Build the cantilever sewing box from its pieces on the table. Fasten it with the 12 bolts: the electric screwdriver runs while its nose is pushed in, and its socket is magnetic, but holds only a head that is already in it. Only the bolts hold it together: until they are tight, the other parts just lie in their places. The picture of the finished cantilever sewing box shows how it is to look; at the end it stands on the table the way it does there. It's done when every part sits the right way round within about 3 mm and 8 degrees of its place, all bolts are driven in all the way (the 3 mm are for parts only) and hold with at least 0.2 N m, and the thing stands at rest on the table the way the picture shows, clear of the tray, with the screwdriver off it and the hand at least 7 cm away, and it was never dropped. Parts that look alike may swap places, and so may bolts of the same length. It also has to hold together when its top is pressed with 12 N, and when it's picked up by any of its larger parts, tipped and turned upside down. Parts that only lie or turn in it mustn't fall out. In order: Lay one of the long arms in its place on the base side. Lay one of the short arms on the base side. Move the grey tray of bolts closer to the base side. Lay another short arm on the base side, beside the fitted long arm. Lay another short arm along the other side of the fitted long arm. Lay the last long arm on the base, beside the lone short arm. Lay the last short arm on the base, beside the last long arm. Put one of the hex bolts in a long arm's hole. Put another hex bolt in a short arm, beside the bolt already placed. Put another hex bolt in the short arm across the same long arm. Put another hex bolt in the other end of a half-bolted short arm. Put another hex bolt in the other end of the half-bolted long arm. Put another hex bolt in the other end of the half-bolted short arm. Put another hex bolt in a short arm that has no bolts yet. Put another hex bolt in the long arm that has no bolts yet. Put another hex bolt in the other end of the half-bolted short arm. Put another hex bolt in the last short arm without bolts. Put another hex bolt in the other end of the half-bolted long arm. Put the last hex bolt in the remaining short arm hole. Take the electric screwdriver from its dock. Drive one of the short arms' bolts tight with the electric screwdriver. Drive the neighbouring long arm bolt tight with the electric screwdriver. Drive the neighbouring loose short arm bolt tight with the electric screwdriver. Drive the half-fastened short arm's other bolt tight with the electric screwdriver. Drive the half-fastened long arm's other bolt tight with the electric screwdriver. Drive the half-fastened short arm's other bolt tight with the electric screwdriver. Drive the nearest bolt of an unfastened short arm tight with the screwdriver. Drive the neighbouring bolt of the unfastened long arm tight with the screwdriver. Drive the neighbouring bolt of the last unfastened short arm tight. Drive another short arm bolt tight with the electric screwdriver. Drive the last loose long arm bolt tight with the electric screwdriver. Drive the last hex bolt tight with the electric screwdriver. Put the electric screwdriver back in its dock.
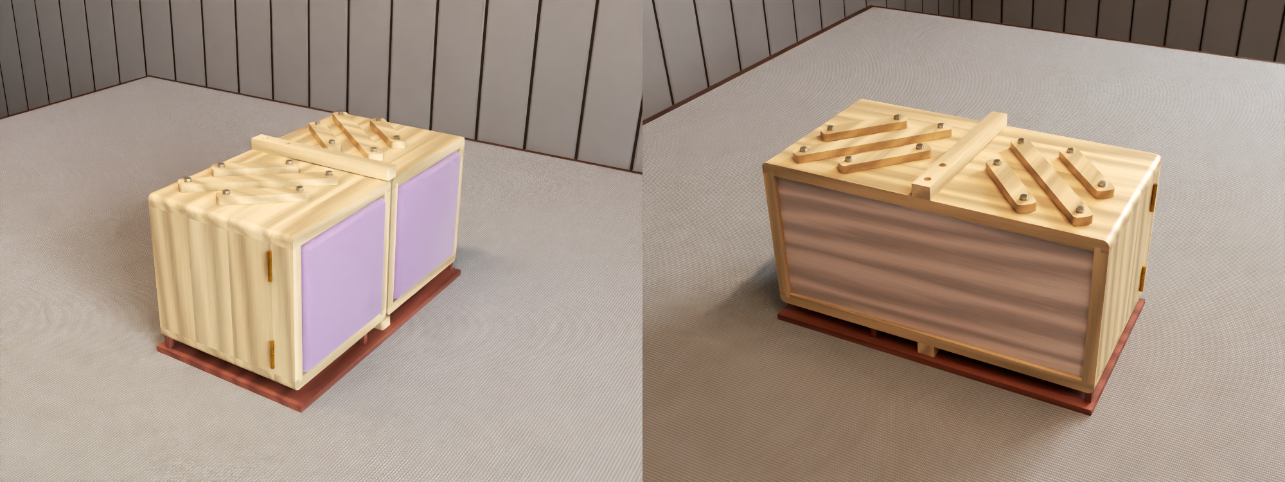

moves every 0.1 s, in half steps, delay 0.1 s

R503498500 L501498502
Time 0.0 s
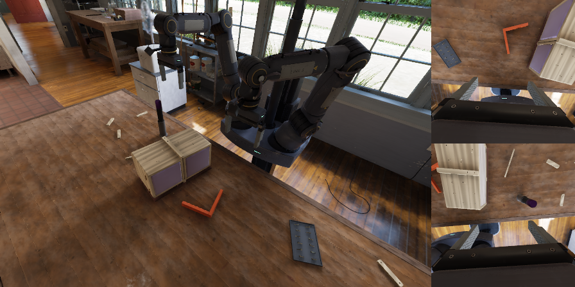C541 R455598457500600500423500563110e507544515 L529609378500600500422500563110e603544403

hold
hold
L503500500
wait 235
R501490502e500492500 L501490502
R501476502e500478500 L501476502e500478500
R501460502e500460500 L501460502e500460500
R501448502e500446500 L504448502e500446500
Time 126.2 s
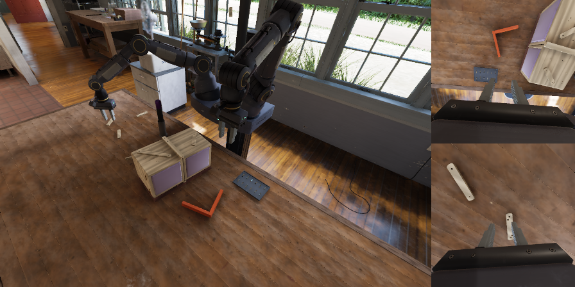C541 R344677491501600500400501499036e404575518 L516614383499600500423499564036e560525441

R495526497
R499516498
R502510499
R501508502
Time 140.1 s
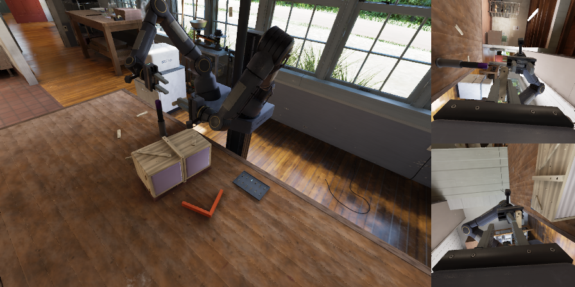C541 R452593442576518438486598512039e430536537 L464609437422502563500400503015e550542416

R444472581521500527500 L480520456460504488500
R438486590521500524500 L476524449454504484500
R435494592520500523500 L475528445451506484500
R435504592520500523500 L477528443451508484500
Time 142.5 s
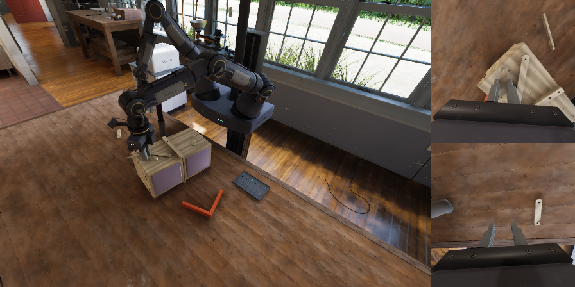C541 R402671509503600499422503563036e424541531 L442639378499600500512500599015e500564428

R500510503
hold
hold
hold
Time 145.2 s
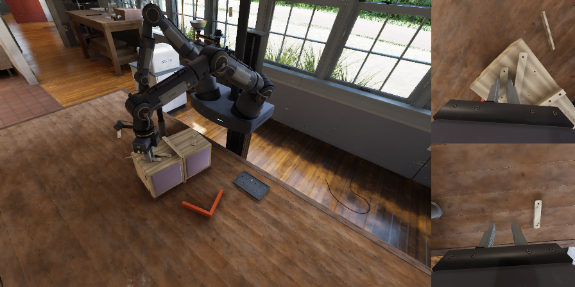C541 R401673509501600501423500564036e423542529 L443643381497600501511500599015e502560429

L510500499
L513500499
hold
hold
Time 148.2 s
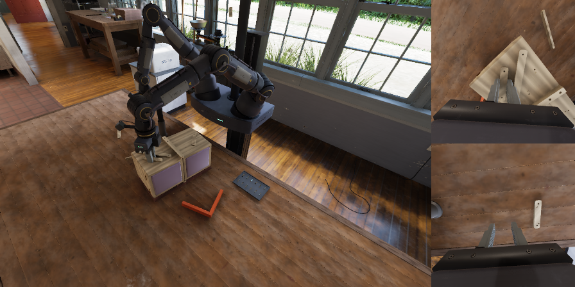C541 R401673509501600501423500564036e423542529 L444643381497600501511500599015e502560429

L503504500
L507504499
L510504499
hold
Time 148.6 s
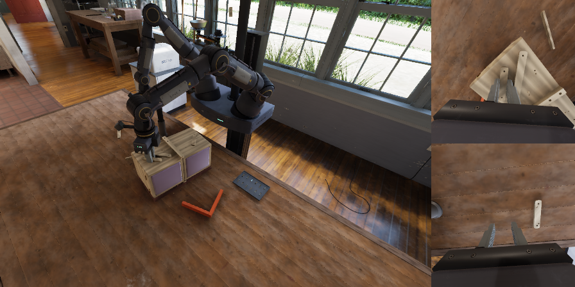C541 R401673509501600501423500564036e423542529 L444643381496600501512500599015e502560429

hold
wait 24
L506502500
L506498500
L504496502
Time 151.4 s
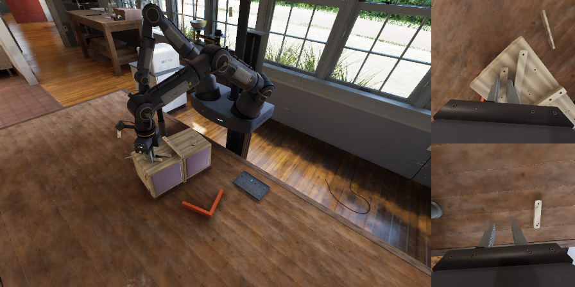C541 R401673509501600501423500564036e423542529 L444643381497600501511500599015e503559429

L500494503
L497496503
L498500501
L500502500
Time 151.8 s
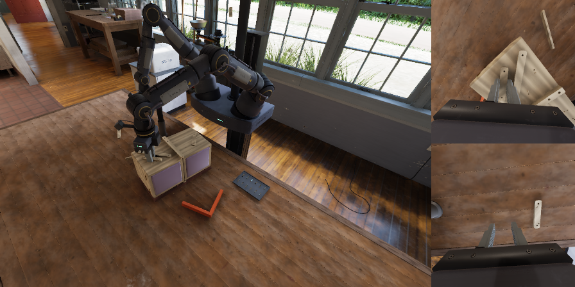C541 R401673509501600501423500564036e423542529 L444642381497600501511500599015e502560429

L500502497
L499500498
L498500501
L501502504
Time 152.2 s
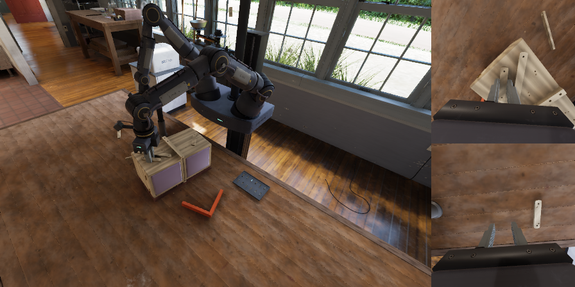C541 R401673509501600501423500564036e423542529 L443643380497600501511500599015e502561429

L505504503
L508502501
L510500499
L510500499
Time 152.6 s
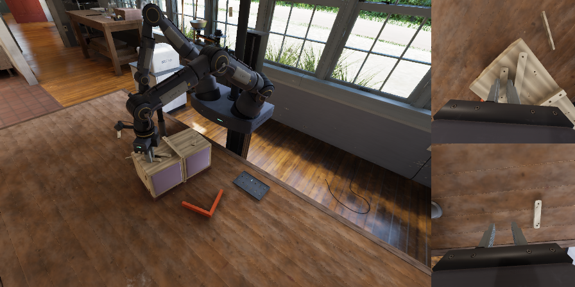C541 R401673509501600501423500564036e423542529 L443643381497600501511500599015e502560429

hold
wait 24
L509500498
L506500500
L503502500
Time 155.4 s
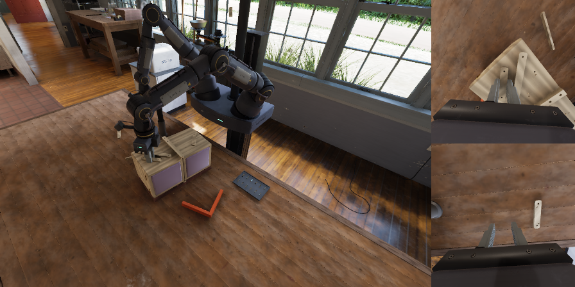C541 R401673509501600501423500564036e423542529 L443643381496600501511500599015e502560429

L506504500
L507504499
L510504499
L513504499
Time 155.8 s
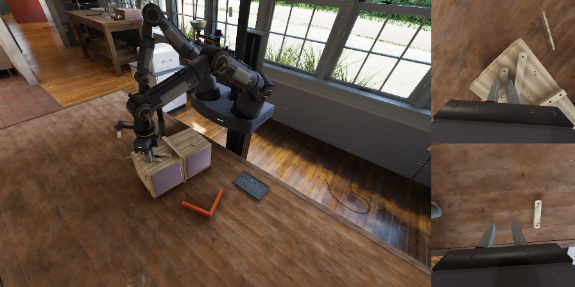C541 R401673509501600501423500564036e423542529 L443643381496600501511500599015e502560429

hold
hold
hold
hold
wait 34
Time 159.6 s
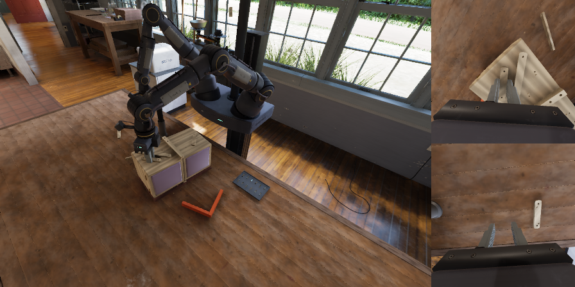C541 R401673509501600501423500564036e423542529 L443643381496600500511500599015e503560429

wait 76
L510502499
L506502500502500496515
L506502500500500497508
hold
L506504500
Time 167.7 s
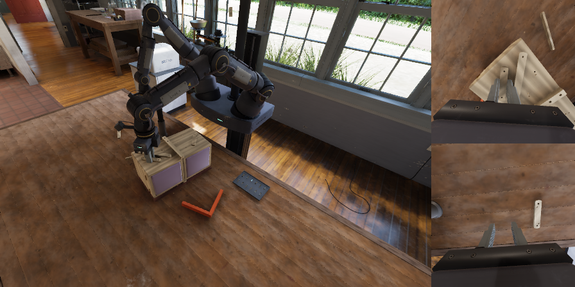C541 R401673509501600501423500564036e423542529 L444644381496600501511500599020e502560429

L503500500500500497500
R494500502 L503488500
R483500507 L507470499500498500513
R466502516500498500500 L527452495500490500500
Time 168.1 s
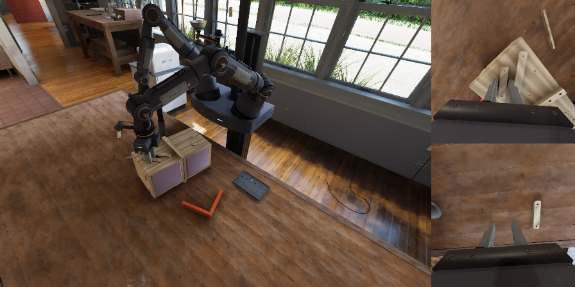C541 R400674510501600501423500564036e423543530 L444641380497600501511500599023e502560429

R452504524 L556444491500484500500
R437504529 L582448484500476500500
R432504528500498503500 L600460481500472500500e553440509
R437508526 L611470477502470499500
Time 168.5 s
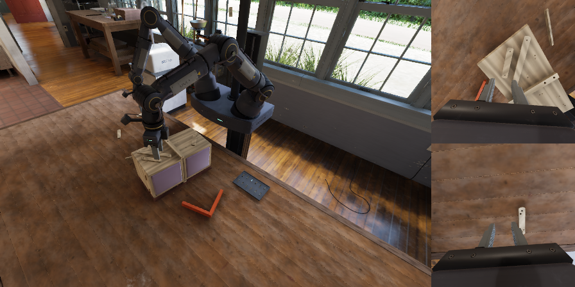C541 R389674514501600501422500563036e420545534 L456632378497600500498500600036e509551430

R449514521 L609474479502470499500
R467522513 L609478479502470499500
R481530509 L608478480500470500500
R493530504 L608478480499470498500
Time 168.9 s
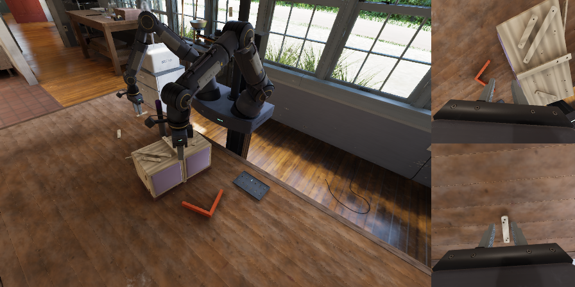C541 R379679518500600501422500562036e415551537 L478627374498600501476499597036e521540432

R498520501 L605478480500470497500
R502512499 L606478478502470499500
R503506500 L608476474502468499500e542482503
R503504500 L609476476500468500500
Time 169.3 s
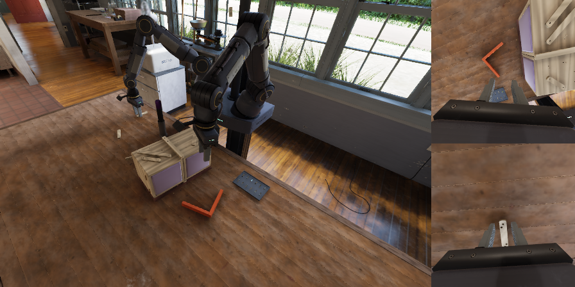C541 R379683518500600501422500562036e412555536 L503622368498600500453499588036e535533433

R501504502 L608478480500470500500
L609478481500470497500
L611476477500470497500
L602478480500472500500
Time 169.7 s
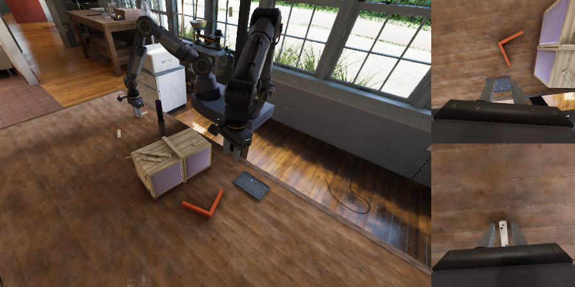C541 R379684518500600501422500562036e411556535 L525618364499600500435499576036e545530434

L600478484500472500500
L579482489502478499500
L553488491499484498500
L529494493499492498500
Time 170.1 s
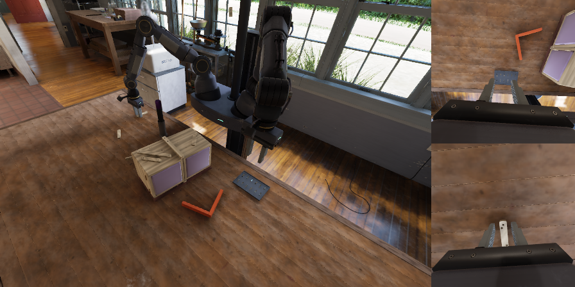C541 R379684518500600501422499562036e411556535 L540614361499600500424499565036e551529434

hold
hold
hold
hold
R503498500500500500464
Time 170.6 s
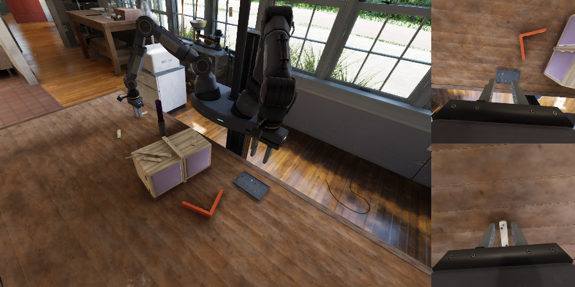C541 R379684518500600501422499562036e411556535 L543614360499600499423500563036e552529434

hold
hold
hold
hold
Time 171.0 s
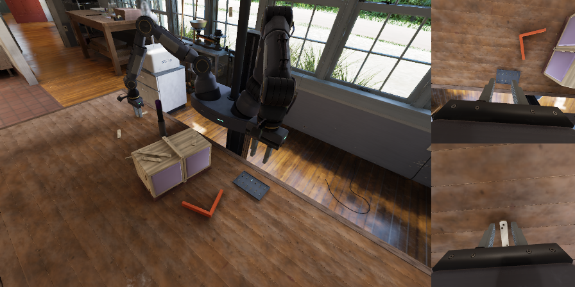C541 R379684518500600501422499562023e411556535 L543614360499600499423500563036e552529434

hold
hold
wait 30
R500490500499500498500 L498498507503500503500
R502476499 L489498518507500508500
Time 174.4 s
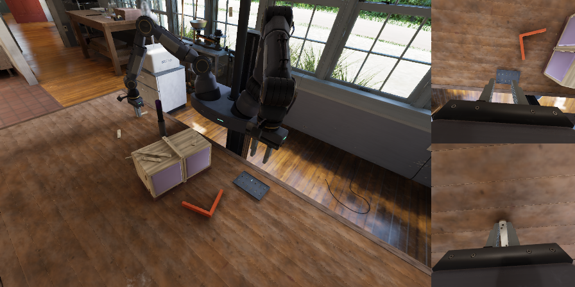C541 R379683518500600500422500562016e411555536 L542614361499600500423499563036e552529434

R511454491495500494500 L478498533512500514500e502496506
R526432478489500488500 L464500547516500521500
R538418467484500482500 L451500559521500527500
R548414461482500476500 L442498564524500530500
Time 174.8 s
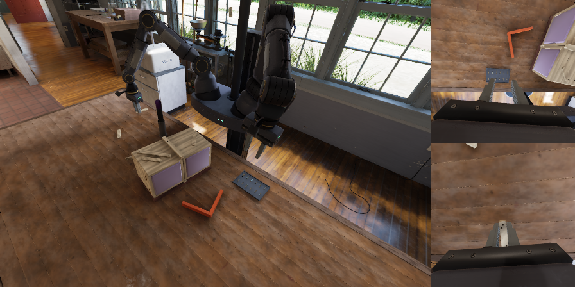C541 R383671514507600494422510562016e417548541 L535614369485598511424482562036e554528435

R553412454480500475500 L436496570526500533500
R551412449480500475500 L433494569528500534500
R550414451480500475500 L435496568529500533500
R548410452478500474500 L433496572530500535500
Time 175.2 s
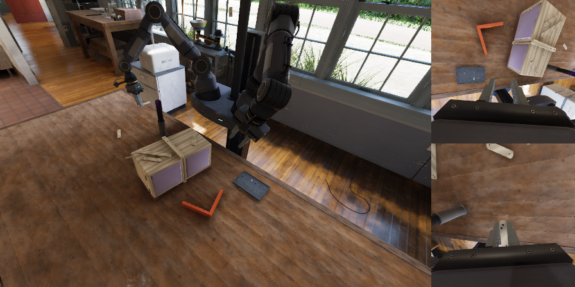C541 R392655505522596482425529560016e422542546 L523613382466590527430457557036e556527436

R548410452478500474500 L435496571528500534500
R553408448479500473500 L436494570528500534500
R554410447479500473500 L439492567528500534500e492506491
R553410448479500473500 L438492568528500534500
